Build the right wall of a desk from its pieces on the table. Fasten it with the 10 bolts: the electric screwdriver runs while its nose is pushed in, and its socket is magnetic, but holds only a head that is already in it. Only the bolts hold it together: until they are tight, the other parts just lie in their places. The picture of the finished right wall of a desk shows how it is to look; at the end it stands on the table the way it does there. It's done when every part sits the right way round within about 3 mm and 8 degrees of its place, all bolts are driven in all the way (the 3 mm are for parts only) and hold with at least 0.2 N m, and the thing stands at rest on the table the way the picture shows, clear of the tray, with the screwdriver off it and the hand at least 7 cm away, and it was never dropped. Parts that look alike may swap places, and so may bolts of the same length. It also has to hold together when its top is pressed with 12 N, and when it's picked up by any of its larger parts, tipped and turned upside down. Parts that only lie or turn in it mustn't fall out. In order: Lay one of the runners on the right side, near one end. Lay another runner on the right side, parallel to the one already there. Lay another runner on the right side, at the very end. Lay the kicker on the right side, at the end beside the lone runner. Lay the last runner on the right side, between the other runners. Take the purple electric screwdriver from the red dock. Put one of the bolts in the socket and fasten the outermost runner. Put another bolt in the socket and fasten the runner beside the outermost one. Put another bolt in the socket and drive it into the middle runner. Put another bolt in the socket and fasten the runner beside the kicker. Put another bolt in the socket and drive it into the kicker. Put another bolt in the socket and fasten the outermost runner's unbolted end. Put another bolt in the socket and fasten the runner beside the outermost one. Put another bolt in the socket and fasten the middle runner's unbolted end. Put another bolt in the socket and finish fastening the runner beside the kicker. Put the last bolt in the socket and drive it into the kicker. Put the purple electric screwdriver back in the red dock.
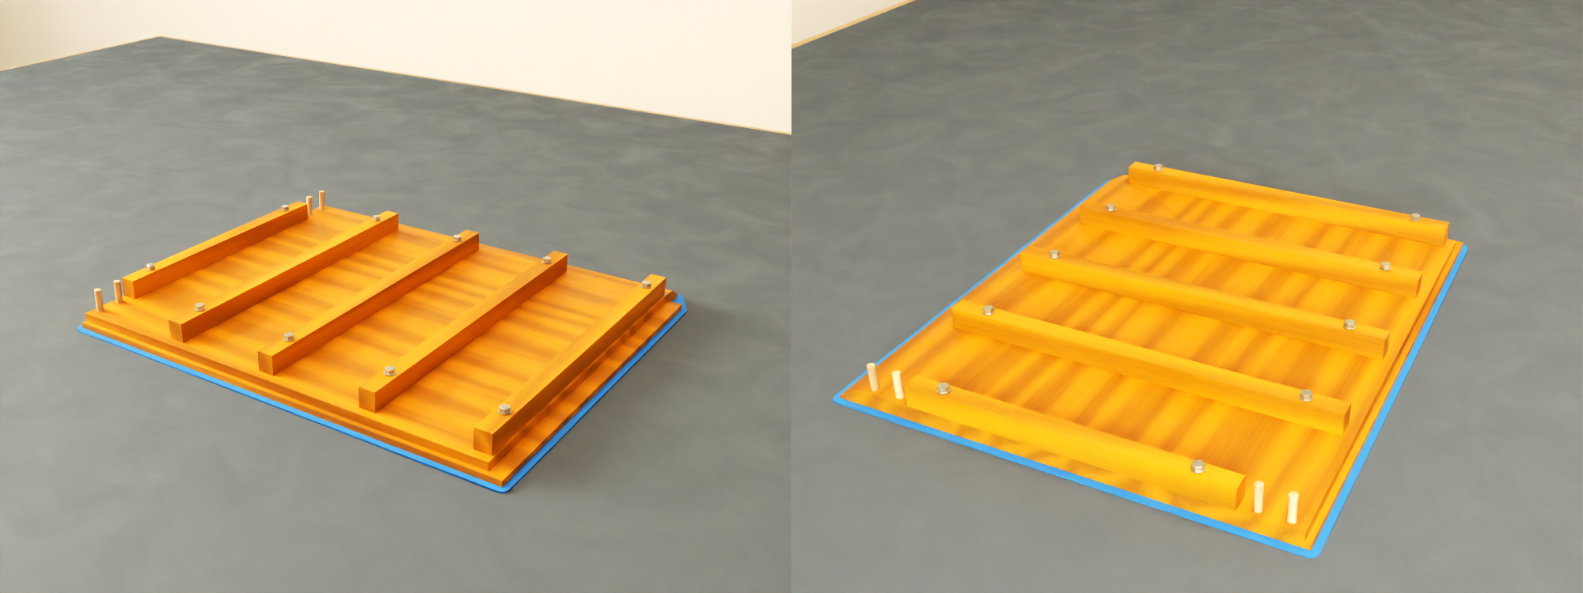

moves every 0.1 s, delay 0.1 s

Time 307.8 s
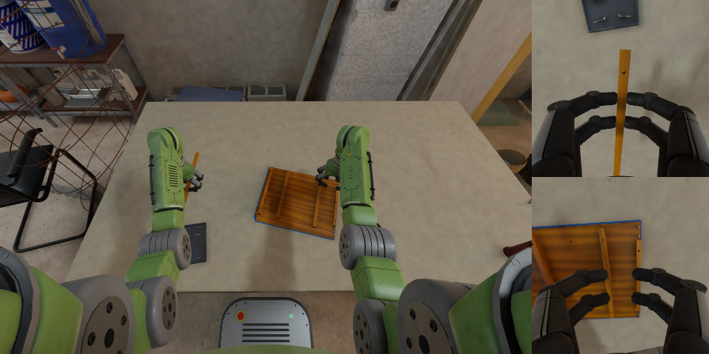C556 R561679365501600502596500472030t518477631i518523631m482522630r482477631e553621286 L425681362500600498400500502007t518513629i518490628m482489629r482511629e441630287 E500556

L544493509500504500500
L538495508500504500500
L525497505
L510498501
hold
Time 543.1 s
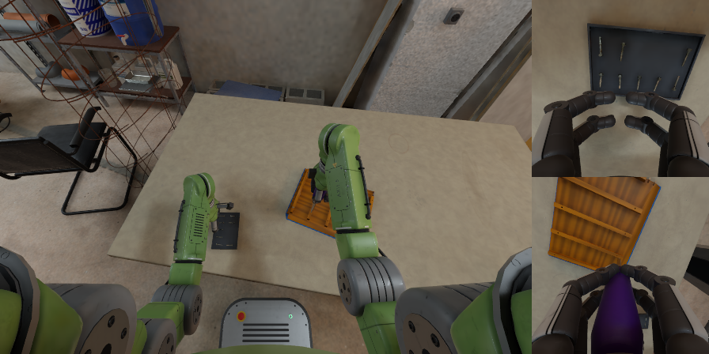C556 R544659343502600498499498400000t520492644i518508645m482512645r482483646e547613267 L448702336498600500504500400012t518514630i518486630m482486631r482514631e450642260 E500556

hold
hold
hold
hold
R500501499
R500505499501499500500
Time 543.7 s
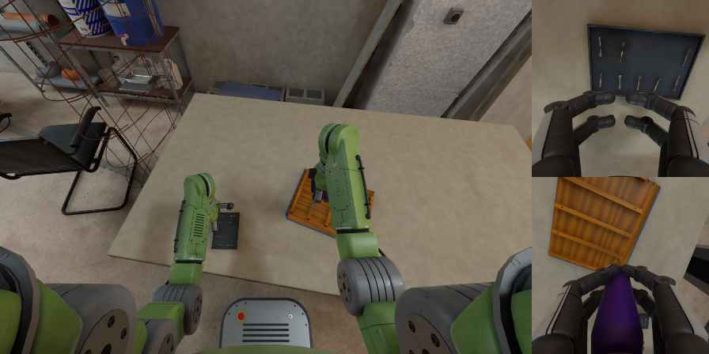C556 R544659343502600498499498400000t520492644i518508645m482512645r482483646e547613267 L448702336498600500503500400012t518514630i518486630m482486631r482514631e450642259 E500556

R501508499
R501508498
R500506498
R499505498
R500503499
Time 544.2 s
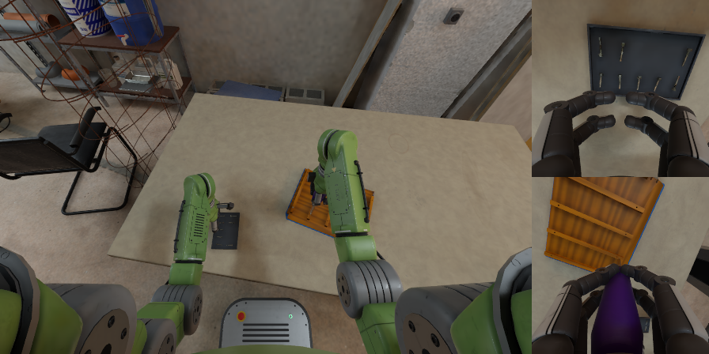C556 R544663343502600499500499400000t520492644i518508645m482512645r482483646e547616266 L448702336498600500503500400012t518514630i518486630m482486631r482514631e450642259 E500556

R501501499
hold
hold
hold
hold
